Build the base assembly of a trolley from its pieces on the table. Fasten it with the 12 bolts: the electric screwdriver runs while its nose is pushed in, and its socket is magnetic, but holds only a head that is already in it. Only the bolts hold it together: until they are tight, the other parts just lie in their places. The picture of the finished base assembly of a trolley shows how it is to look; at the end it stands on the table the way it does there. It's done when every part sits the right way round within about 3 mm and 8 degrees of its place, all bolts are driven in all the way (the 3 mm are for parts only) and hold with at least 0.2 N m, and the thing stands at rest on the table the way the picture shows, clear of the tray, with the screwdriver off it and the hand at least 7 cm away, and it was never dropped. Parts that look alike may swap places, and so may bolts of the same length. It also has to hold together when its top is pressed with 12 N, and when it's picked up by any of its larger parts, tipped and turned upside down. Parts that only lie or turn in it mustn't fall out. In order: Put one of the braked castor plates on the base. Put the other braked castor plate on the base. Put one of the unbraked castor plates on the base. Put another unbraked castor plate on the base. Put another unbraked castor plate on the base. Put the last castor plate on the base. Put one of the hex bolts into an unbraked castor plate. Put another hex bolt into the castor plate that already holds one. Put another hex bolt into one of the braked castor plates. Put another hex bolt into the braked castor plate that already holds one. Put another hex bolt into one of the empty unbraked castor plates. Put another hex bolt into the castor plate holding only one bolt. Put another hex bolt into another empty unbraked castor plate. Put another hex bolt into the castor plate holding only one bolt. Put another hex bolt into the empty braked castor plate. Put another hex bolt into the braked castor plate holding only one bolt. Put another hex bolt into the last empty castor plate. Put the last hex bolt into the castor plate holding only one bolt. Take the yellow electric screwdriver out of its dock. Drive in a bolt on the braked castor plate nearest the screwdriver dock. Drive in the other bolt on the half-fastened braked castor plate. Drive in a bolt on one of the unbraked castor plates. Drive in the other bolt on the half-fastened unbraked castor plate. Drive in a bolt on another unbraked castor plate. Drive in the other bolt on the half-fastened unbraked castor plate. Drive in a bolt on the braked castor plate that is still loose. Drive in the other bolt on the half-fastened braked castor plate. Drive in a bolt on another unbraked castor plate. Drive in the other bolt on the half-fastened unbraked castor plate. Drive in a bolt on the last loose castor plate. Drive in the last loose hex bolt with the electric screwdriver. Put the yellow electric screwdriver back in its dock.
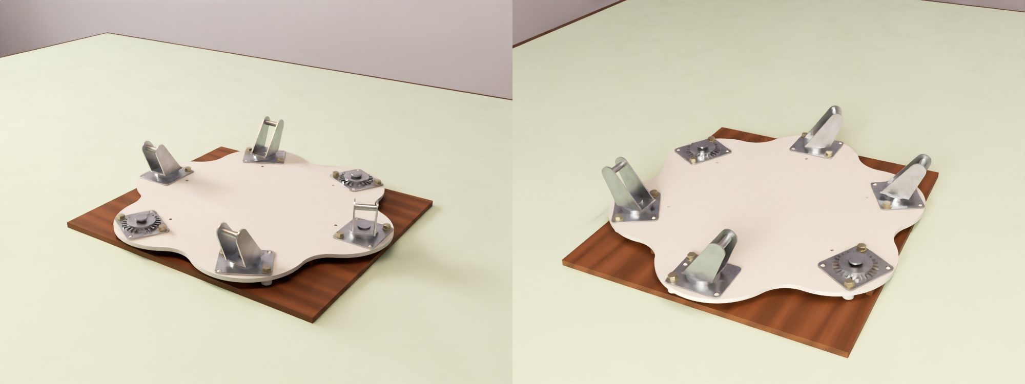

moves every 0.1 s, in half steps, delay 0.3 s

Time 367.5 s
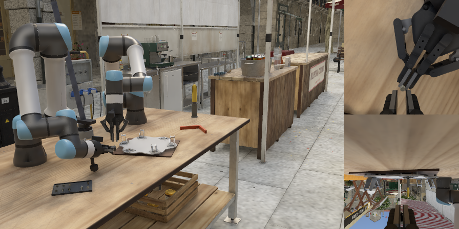C512 R433621626548527583414500550003 L435611631499597477400500501011

L500516500
L500512500
L500508500
L498504499
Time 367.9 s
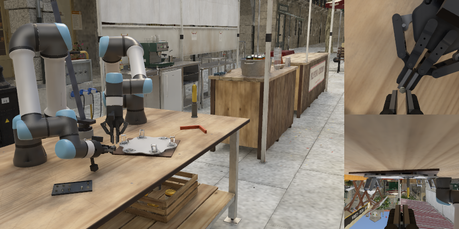C512 R433621626548527583414500550003 L435614631499597478400499501011

hold
hold
hold
hold
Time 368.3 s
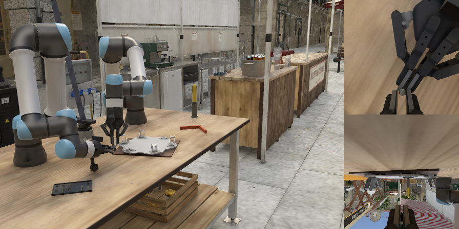C512 R433621626548527583414500550003 L435615631499597477400499501011

hold
hold
L499500502500500500489
hold
L500500500
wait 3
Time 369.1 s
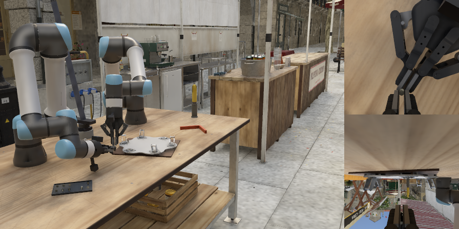C512 R433621626548527583414500550003 L435615631499597477400500501006

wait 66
R500500500500500500514
R500500500500500500506
hold
hold
hold
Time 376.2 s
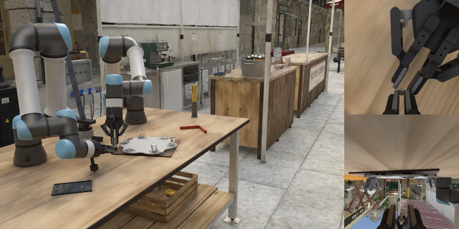C512 R433621626548527583414500550020 L435615631499597477400500501006

R498498496
R495496491
R488496477496500499500 L502496501500502500500
R484498460487498500500 L502490501501504498500
